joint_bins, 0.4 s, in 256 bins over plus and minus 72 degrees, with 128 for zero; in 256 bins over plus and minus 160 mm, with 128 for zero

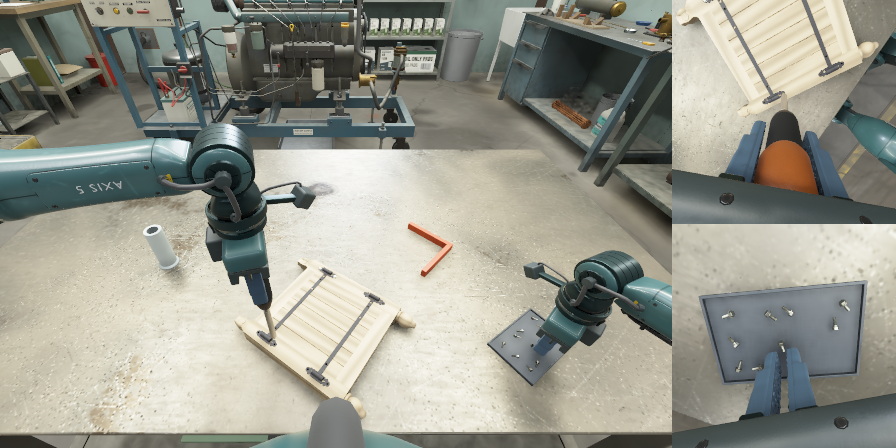R joints 22 61 -37 96 -118 82 -19, 406 -396 26, 0 1 -100, 66 -75 -1, 8. L joints 90 38 -91 113 -90 89 0, 403 116 217, 0 -1 -100, -97 -26 0, 37. Torso joints 412. Base. Head 0 41. Camera 114 0 588, 75 0 -66, 0 -100 0

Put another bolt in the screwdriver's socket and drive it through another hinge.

128 128 128 128 128 128 128 21 126 130 127 128 126 127 127 63 128 128 128 128 128 128
